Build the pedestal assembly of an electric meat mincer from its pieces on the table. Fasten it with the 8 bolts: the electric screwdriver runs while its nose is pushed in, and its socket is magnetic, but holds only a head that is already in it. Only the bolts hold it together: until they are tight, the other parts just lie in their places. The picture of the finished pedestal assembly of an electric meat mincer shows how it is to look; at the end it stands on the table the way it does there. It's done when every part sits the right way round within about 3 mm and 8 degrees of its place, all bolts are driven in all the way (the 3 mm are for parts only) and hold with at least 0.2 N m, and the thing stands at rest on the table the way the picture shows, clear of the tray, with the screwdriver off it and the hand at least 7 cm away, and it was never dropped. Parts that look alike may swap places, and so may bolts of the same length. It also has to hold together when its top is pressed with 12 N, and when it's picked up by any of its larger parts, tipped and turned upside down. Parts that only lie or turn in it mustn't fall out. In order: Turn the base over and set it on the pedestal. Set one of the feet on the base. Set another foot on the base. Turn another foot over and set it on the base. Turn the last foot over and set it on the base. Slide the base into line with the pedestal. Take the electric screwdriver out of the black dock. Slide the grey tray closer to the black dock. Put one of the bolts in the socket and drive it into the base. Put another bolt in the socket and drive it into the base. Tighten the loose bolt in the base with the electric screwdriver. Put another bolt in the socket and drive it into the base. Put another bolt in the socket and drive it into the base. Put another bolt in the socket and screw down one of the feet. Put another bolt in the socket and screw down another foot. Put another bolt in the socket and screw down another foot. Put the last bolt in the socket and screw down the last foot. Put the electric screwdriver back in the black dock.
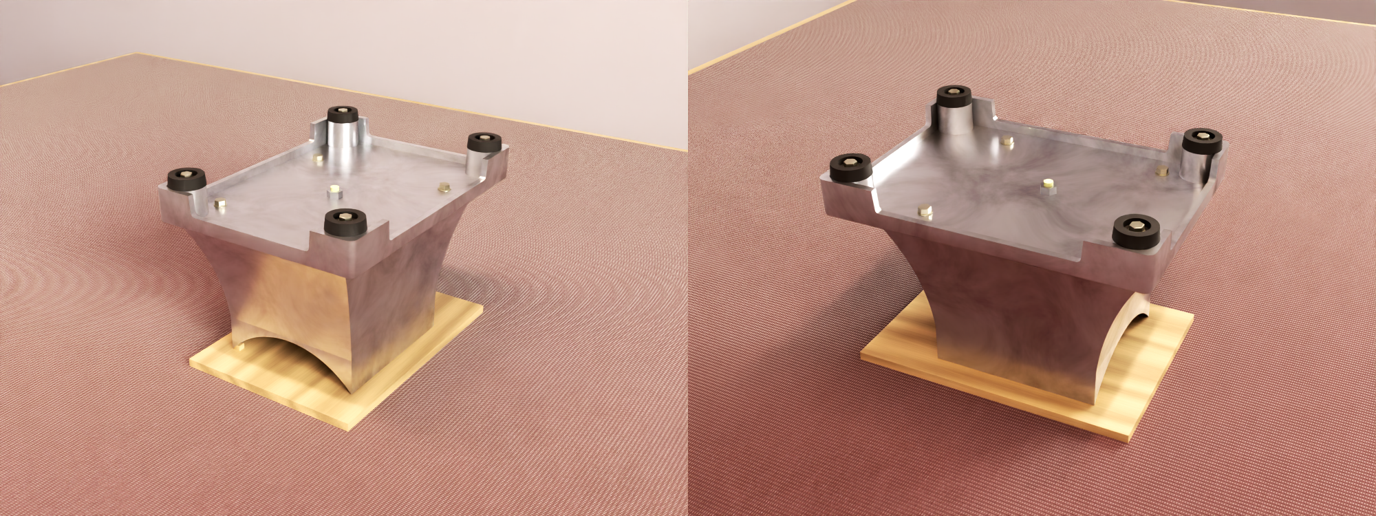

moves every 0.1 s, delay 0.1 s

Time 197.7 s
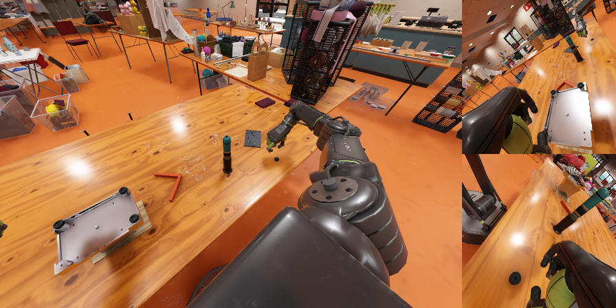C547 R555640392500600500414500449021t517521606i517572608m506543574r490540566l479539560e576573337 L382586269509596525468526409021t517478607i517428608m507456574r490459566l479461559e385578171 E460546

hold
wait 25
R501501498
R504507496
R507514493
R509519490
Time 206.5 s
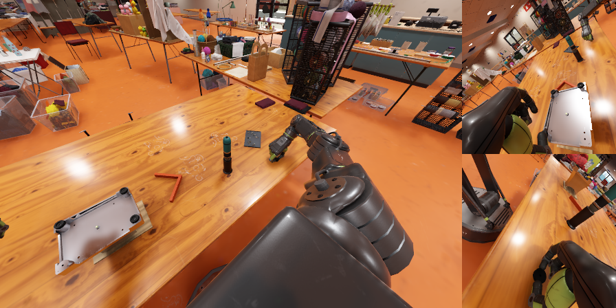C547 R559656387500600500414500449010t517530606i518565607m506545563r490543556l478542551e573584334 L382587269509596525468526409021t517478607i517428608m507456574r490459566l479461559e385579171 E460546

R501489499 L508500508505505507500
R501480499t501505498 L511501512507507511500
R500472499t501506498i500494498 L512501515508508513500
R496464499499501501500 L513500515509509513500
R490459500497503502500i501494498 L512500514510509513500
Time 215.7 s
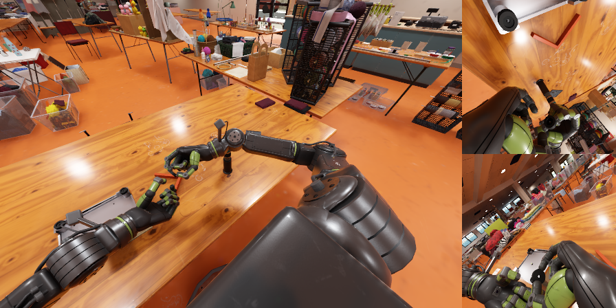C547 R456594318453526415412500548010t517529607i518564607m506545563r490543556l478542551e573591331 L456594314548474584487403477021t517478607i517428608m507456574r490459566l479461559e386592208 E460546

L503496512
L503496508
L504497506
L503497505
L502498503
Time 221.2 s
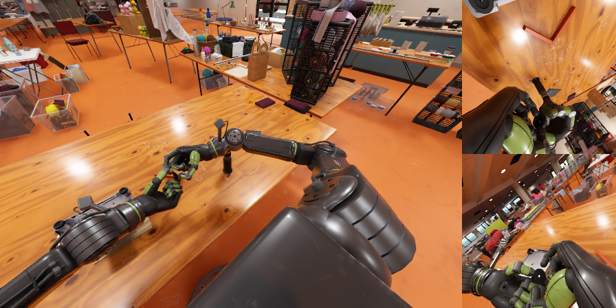C547 R456593318453526415412500548021t517521607i517572608m506544574r490540566l478539560e573590331 L458592321548474584487403477010t517471607i518436608m506455563r489457556l478458551e386589217 E460546

hold
hold
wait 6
R502498501 L498500495
R504497503 L494501489
R505496507 L489503484498498499500
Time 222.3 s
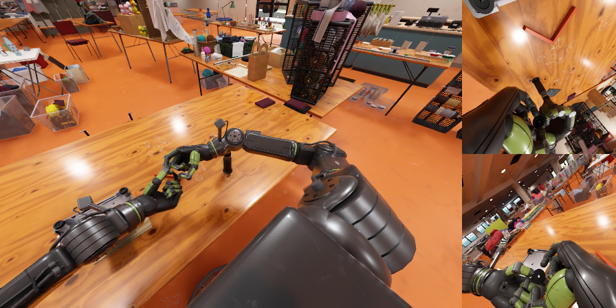C547 R456593318454526415412500548021t517521607i517572608m506544574r490540566l478539560e573590330 L458592320548474584487403477010t517471607i518436608m506455563r489457556l478458551e386589216 E460546

R505496510 L484503483496496497500
R505496510 L479503487494493495500
R504496508 L476502492492490493500
R503497504 L475501494490489491500
R501498501 L475501494489488491500t501495498
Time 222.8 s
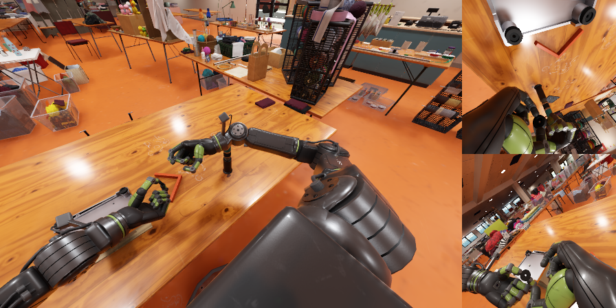C547 R459592324453526415412500548021t517521607i517572608m506544574r490540566l478539560e574589331 L448594314537479591482403485010t517471607i518436608m506455563r489457556l478458551e383587207 E460546

L474501494489488491500
L475502494490488491500
L475501494490488491500t500495497
L477501494489488491500
L478501494489489491500
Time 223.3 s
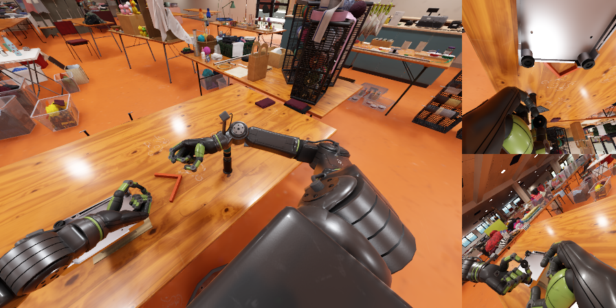C547 R459591324453526415412500548021t517521607i517572608m506544574r490540566l478539560e574589331 L433596311513494599467405499010t517471607i518436608m506455563r489457556l478458551e381584201 E460546

L478501493489489491500
L478500492490488491500
L478500492490488491500
L478500492489489490500
L480500492489489490500
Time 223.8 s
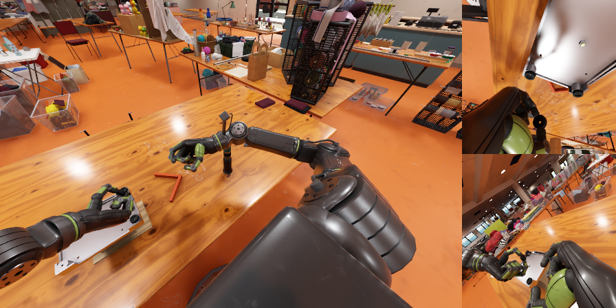C547 R459591324453526415412500548021t517521607i517572608m506544574r490540566l478539560e574589331 L421598308494512599452412507010t517471607i518436608m506455563r489457556l478458551e380579199 E460546

L480501492489489490500
L481501492490489490500
L481501491490489490500
L480501490489489490500
L481501490489490490500
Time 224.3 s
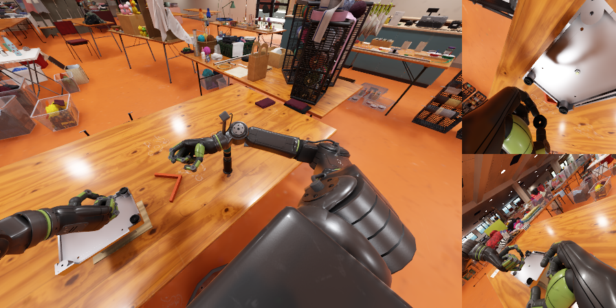C547 R459591324453526415412500548021t517521607i517572608m506544574r490540566l478539560e574589331 L410600304479534592435425512010t517471607i518436608m506455563r489457556l478458551e378575197 E460546

L484501490489490490500
L486501490489490490500
L487501489489490490500
L487501488489490490500
L488500488489490490500
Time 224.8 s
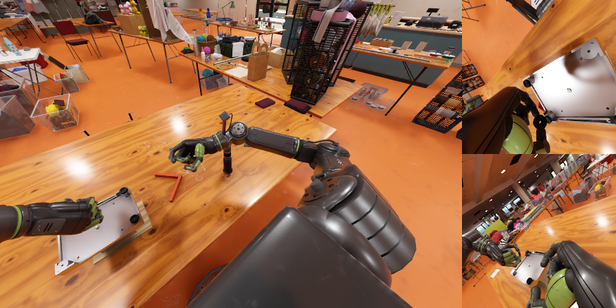C547 R459591324453526415412500548021t517521607i517572608m506544574r490540566l478539560e574589331 L400602298471557577419442512010t517471607i518436608m506455563r489457556l478458551e378572196 E460546

L488500488489490490500
L489501488488490490500
L490501487488490489500
L492502486488491489500
L493502485488491490500
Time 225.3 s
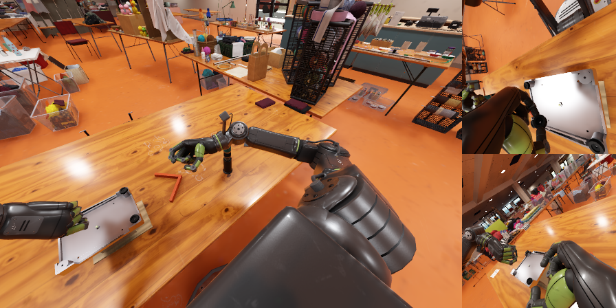C547 R459591324453526415412500548021t517521607i517572608m506544574r490540566l478539560e575589331 L393604290472579555407464505010t517471607i518436608m506455563r489457556l478458551e377570196 E460546

L494501485488491491500
L495501485487491490500
L497502485487492490500
L499502485487492491500
L500502483486492491500
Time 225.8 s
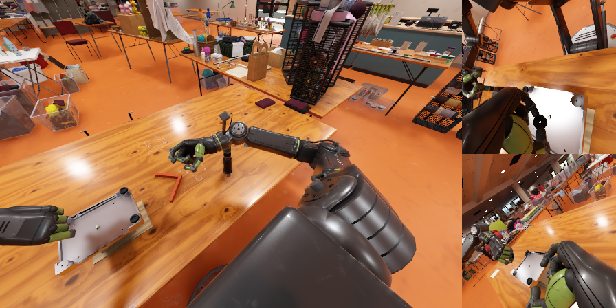C547 R459591324453526415412500548021t517521607i517572608m506544574r490540566l478539560e575589331 L390606282482593530402482496010t517471607i518436608m506455563r489457556l478458551e377569197 E460546

L500502483486493490500
L500503483487493490500
L501507485488493492500
L501512489490495494500
L501514493494497496500
